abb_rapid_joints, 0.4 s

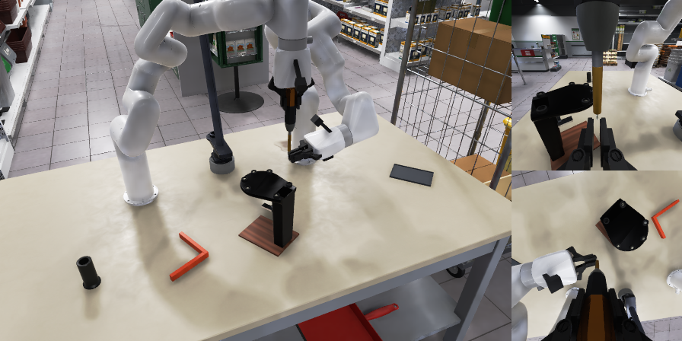R joints -81 -30 111 63 29 104 52, 355 125 410, 0 0 -100, -20 -98 0, 30. L joints 106 21 -120 155 81 105 31, 355 150 223, 0 -98 -18, -100 0 0, 8. Camera 1282 -328 856, -78 29 -55, 36 93 -3
T_ROB_R: MoveAbsJ [-80.8,-30.3,111.0,62.7,29.2,103.7,52.1], vmax, fine, tool0;
T_ROB_R: g_MoveTo 30.1;
T_ROB_L: MoveAbsJ [106.0,21.3,-120.1,154.8,81.4,105.0,31.3], vmax, fine, tool0;
T_ROB_L: g_MoveTo 8.1;

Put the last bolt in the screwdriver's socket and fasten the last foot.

T_ROB_R: MoveAbsJ [-81.4,-29.3,111.3,64.1,28.1,102.6,45.2], vmax, fine, tool0;
T_ROB_R: g_MoveTo 20.4;
T_ROB_L: MoveAbsJ [103.0,18.7,-120.7,153.8,77.2,104.8,30.0], vmax, fine, tool0;
T_ROB_L: g_MoveTo 9.0;
